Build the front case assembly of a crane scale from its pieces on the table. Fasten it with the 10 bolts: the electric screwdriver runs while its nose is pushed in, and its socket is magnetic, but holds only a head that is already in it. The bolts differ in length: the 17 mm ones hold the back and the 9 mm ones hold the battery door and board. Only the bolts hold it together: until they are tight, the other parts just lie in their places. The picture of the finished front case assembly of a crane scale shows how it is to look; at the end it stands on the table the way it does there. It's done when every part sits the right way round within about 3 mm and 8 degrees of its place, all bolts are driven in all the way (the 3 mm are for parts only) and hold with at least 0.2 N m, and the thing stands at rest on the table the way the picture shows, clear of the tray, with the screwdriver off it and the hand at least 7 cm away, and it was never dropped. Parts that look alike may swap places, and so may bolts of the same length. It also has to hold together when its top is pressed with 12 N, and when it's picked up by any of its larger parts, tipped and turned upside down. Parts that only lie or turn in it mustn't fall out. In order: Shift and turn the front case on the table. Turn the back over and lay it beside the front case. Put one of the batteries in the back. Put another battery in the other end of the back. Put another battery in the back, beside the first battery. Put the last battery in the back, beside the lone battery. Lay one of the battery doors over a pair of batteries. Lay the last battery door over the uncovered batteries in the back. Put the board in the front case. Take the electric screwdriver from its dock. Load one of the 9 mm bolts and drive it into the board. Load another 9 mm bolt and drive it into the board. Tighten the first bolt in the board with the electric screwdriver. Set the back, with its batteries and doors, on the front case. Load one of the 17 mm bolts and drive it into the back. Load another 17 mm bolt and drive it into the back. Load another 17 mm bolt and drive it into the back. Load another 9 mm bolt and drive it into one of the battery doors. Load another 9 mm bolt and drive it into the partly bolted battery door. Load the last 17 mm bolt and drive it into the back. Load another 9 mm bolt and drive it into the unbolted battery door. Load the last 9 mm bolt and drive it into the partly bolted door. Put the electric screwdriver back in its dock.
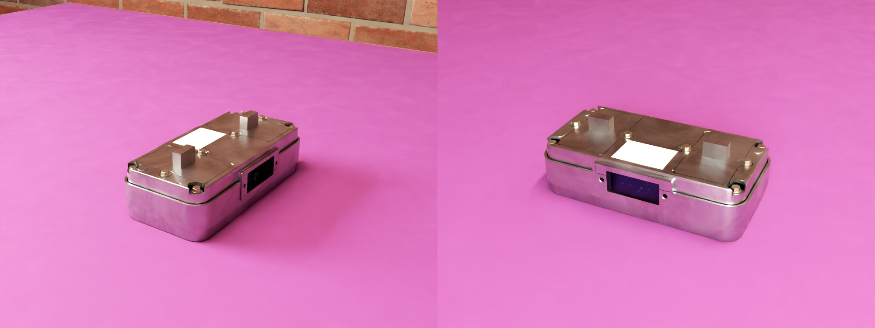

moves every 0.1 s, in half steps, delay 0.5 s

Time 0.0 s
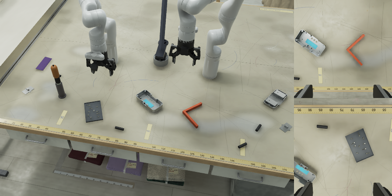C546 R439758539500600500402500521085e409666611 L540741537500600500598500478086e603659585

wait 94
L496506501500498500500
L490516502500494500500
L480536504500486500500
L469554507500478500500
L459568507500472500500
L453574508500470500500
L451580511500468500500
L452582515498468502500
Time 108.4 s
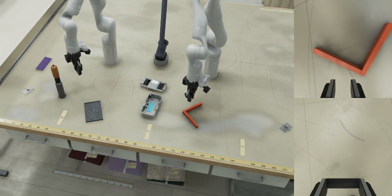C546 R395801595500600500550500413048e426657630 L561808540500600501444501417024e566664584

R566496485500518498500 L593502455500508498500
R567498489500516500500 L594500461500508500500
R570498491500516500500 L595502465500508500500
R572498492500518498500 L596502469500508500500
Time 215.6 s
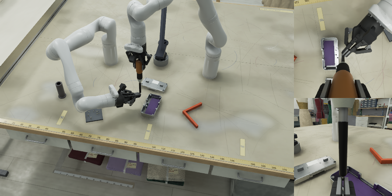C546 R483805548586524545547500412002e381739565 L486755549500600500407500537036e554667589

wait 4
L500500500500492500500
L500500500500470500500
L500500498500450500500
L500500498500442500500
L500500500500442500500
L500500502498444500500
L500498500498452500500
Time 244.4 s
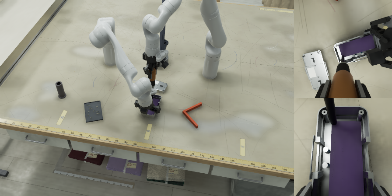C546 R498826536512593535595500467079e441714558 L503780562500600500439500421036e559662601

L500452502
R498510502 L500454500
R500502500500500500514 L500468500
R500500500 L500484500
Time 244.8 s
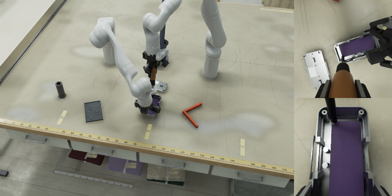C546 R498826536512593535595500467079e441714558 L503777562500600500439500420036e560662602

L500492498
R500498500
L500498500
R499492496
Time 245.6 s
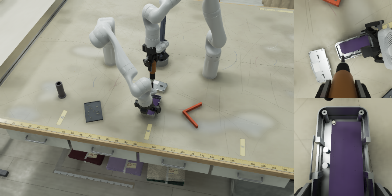C546 R498826536512593535595500467085e441714558 L503767562500600500439500421036e564660604

R449466493497528513460
R424480506496542519460
R412484519494552520460e453430545
R402490528494558522460
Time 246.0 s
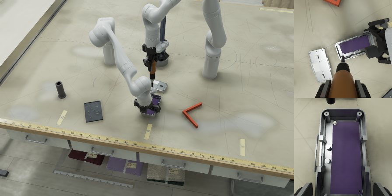C546 R497821534512593535594500467085e440713558 L503767562500600500439500421036e564660604

R400490528493560522465
R404490527492558520500
R401492526492560518500
R401492524491560516500
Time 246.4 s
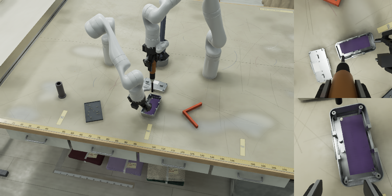C546 R485814533510595530584508446052e436704563 L503767562500600500439500421036e564660604

R403494523489560515500e477452556
R402494521489560515500
R401494524488560513500
R403494523488560511500
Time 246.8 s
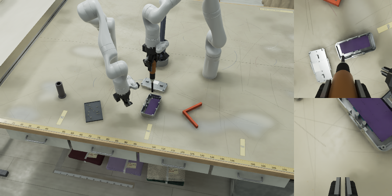C546 R464813538507598521551514415006e428689575 L503767562500600500439500421036e564660604

R405496523490558508500
R422510519491548506500
R442526515493538506500
R470534511495522503500
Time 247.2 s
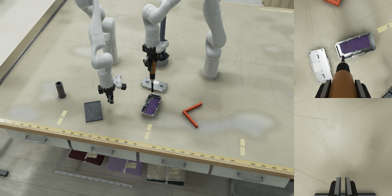C546 R443812543504599510507510401006e423678587 L503767562500600500439500421036e564660604

R488528503
R500518500
hold
hold
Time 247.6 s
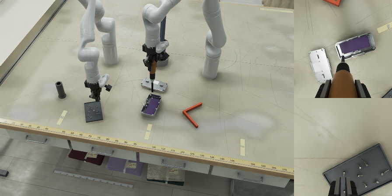C546 R425813547501600502467502406006e421672596 L503767562500600500439500421036e564660604

hold
hold
hold
hold
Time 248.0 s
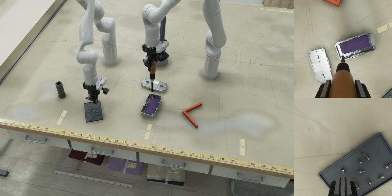C546 R422818548500600500461500408006e420673594 L503767562500600500439500421036e564660604

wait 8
R496504501
R492510502
R489520505
R489524505
R491524504500498500500
R494520501
R498516500500500500500
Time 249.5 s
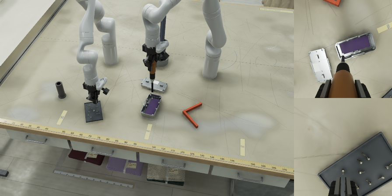C546 R421818548500600500461500408006e421673593 L503767562500600500439500421036e564660604

R500514498e492510490
R502514500
R502512502
R502508502
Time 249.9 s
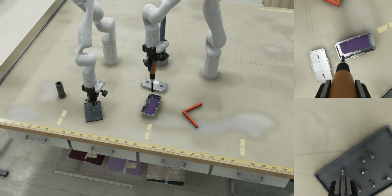C546 R419823549500600500462500408006e419676590 L503767562500600500439500421036e564660604

hold
hold
R500504500500500500495
hold
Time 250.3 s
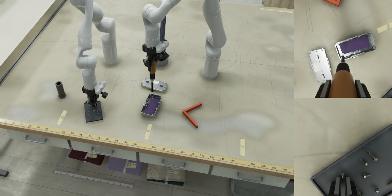C546 R419826549500600500462500408006e417678588 L503767562500600500439500421036e564660604

hold
hold
R500498500
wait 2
R500504500
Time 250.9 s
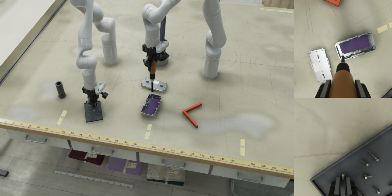C546 R419827549500600500462500408006e418678588 L503767562500600500439500421036e564660604

hold
hold
hold
hold
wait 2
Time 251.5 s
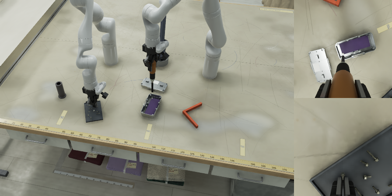C546 R419827549500600500462500408002e418678588 L503767562500600500439500421036e564660604

R500502502
R502494502503496495500
R502482502506492490500
R504464499508488482500
R512450497511482473500
R525444494513476464500
R543444493515474458500
R561446489514472454500
R575446486513470448500
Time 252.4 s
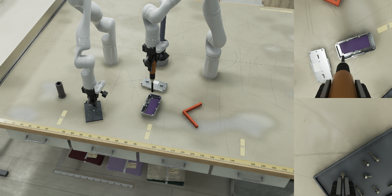C546 R420824549504600503465504406002e415678589 L503767562500600500439500421036e564660604

R585450486510470445500e431572464 L493492497500498500500
R589456487510470441500 L486486493500496500500
R594470490506470435500 L476474485500492500500
R599486493504474434500 L466464477500486500500
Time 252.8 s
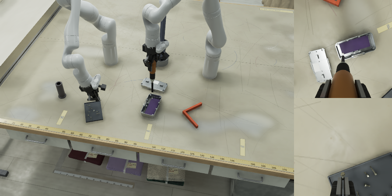C546 R427812548527595515485519403002e401680592 L503767562500600500439500421036e564660604

R600508497502478434500 L458456474500484500500
R600522497498480437500 L456458477500484500500
R596528499497484439500e472654445 L456458475500486500500
R591526503498490445500 L459458472500486500500
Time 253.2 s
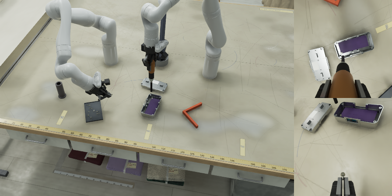C546 R444802545557577530517525405002e388693585 L501765561500600500441500419036e563660603

R574516509498496462500 L461468474500486500500
R558504514499498478500 L465480479500486500500
R542494513 L477500489500492500500
R530496514500500498500 L491512496
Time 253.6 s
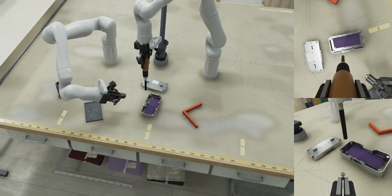C546 R465804545579545542542512410002e380719572 L492756556500600500451500413036e557663601

R514496507 L498512498
hold
hold
hold
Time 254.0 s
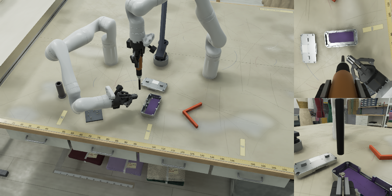C546 R479806547586525546547500412002e378741565 L484750551501600500460500408036e548668597

hold
hold
hold
hold
hold
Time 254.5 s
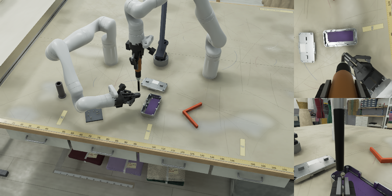C546 R482806548586524545547500412002e379740565 L484753550501600500460500408036e547668596

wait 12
L502500500
L503506497
L505508497
L505508497
L504508499
L502506500
L500504500
L500500500
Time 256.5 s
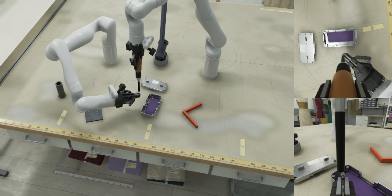C546 R482806548586525545547500412002e379740565 L484754550501600500460500408036e547668596

hold
R500498502
hold
R500498500
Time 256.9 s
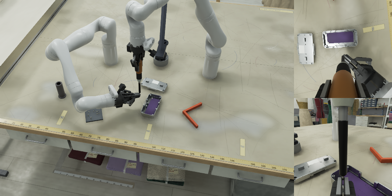C546 R482806548586525545547500412002e379740565 L485756550501600500460500408036e548668596

hold
hold
hold
hold
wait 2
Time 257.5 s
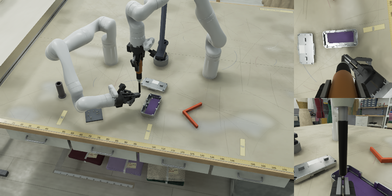C546 R482806548586525545547500412002e379740565 L485756550501600500460500408036e548668596

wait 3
L500500500498512500500
L498500498498534500500
L498500498500552500500
L500500498500558500500
L500500500498558502500e508496498
L500500500498556502500
L498500500498544500500
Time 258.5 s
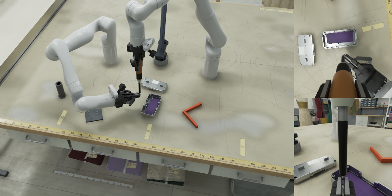C546 R482806548586525545547500412002e379740565 L485756550501600500454500411036e548668596

hold
L500500498500504502500
L500500498500500502500
hold
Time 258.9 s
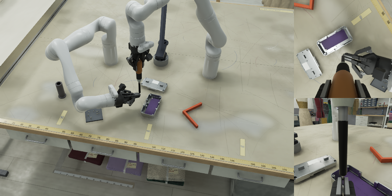C546 R482806548586525545547500412002e379740565 L485756550501600500421500439036e549668594

hold
hold
hold
hold
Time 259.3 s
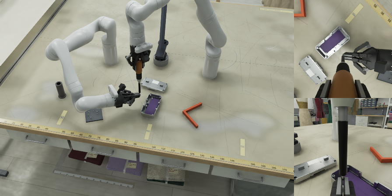C546 R482806548586525545547500412002e379740565 L485756549501600500413501451036e549668593

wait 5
L500500500
L500500502
L502502502
hold
L500500500
hold
hold
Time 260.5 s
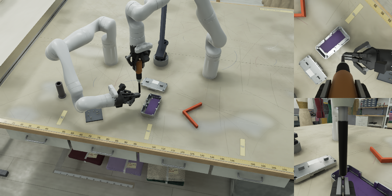C546 R482806548586525545547500412002e379740565 L485756550501600500413501451036e549668593

hold
hold
hold
hold
hold
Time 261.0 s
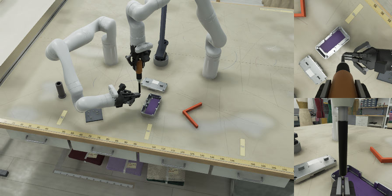C546 R482806548586525545547500412002e379740565 L485756550500600500413500451036e550668594

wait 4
L500500500500516500500
L498500498500538500500
L498500498500552500500
L498500498500558502500
L500500498500558502500
L500498500498556502500
L500498500500542502500
hold
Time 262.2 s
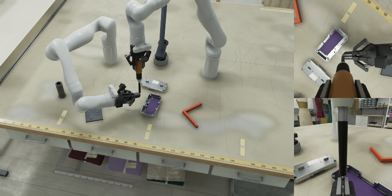C546 R482806548586525545547500412002e379740565 L485756550501600500406501467036e550668593

L498498498500504500500
hold
L500498500
hold
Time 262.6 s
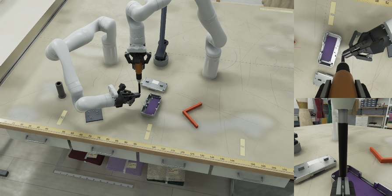C546 R482806548586525545547500412002e379740565 L485756549500600500400500509036e551668590

hold
hold
hold
hold
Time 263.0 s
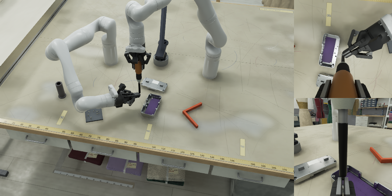C546 R482806548586525545547500412002e379740565 L485756549501600500401501513036e551668590

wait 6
R500502500500500500514
R500502500500500500506
hold
hold
hold
L502496502
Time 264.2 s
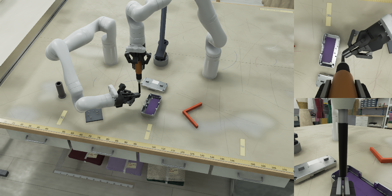C546 R482806548586525545547500412002e379740565 L485756549500600500401500513036e552668590

L505496503
L509496504
R502498502498500500500 L513496505
R506500507491500506500 L525498503
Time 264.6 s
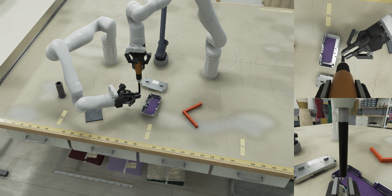C546 R482806548586525545547500412012e379740565 L485756549500600500401500513036e552668590

R509500512482498512533 L536504494
R515500523470496521500 L540518469
R521502532457496528500e535368529 L539528444
R527502537450492533500e574330537 L540534428
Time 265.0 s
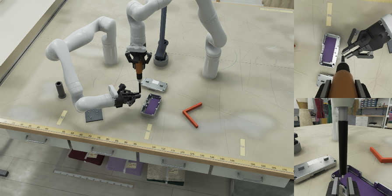C546 R482806548586525545547500412012e379740565 L486756550500600500401500513036e553667590

R525504540447488538500e611316547 L539536424
R527502541446484543500e645318563 L535536433
R527504539447482546500e665334579 L527538447
R528504533451482546500 L516534472
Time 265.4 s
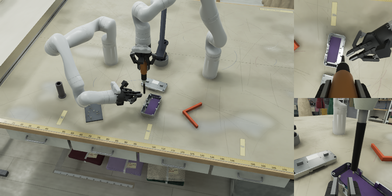C546 R484806551582537543548493413024e380730567 L492757548500600499401500513036e557665591

R528504525456482542500 L506528489
R526502515465482538500 L500524498
R528500508471482535500 L500518502
R525504501474484532500 L500510500
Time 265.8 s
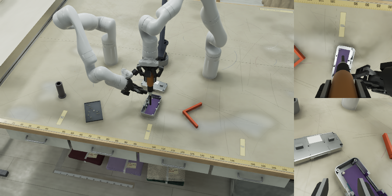C546 R490807560565570529560475424045e402694577 L501765533500600500401500513036e557667584

R526504498478484531500
R525506494480486531500 L500498500
R527506492481486533500
R527512490481484535500
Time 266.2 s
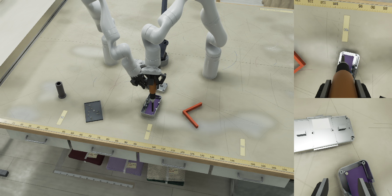C546 R496809565535593508579475444045e437671595 L503773529500600500401500513036e556669581

R526518486481484535540
R515530484485488526500
R504540483493494514500
R496540482497500507500
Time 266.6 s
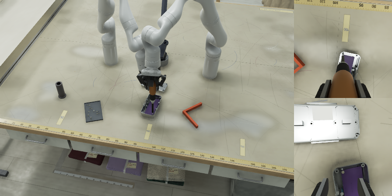C546 R502810565514599495589485457045e459669604 L503774529500600500401500513036e556669580

R499530486
R498516492
R498508498
hold
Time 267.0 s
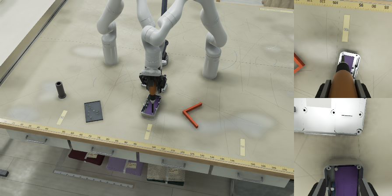C546 R506813562497599485594497467063e474672609 L503774529500600500401500513036e556669580

hold
hold
hold
hold
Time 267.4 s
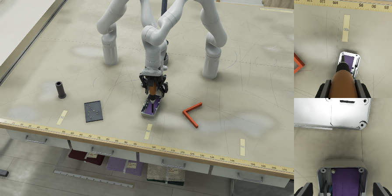C546 R506819559494598484594500467085e479676605 L503774529500600500401500513036e556669581

hold
hold
hold
hold
hold
